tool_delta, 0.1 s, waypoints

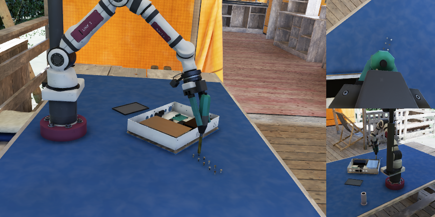R 169 423 1034, 32 89 -33, -71 -1 -71, 34. Camera 557, 3 35 94, 100 -8 0

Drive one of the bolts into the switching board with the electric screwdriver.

R500500499501499500466
